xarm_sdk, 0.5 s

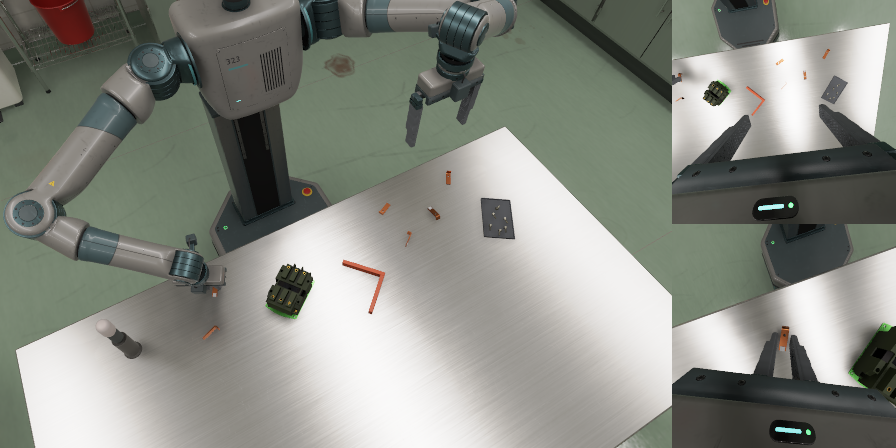R 428 -334 35, -22 12 -97, 47 88 0, 22. L 558 255 504, 0 0 -100, 0 100 0, 128. Base. Camera 1089 -296 1293, -46 25 -85, 48 88 0
right.set_servo_cartesian([428.4, -334.4, 34.8, 179.9, -14.4, 152.2])
right.set_gripper_position(146)
left.set_servo_cartesian([557.7, 254.8, 504.2, 179.8, 0.0, -179.9])
left.set_gripper_position(850)
base.move(0.0, 0.0, 0.0)

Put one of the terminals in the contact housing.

right.set_servo_cartesian([429.1, -334.3, 18.9, 179.9, -14.5, 152.3])
left.set_servo_cartesian([557.6, 254.9, 504.2, 179.9, 0.0, -179.9])
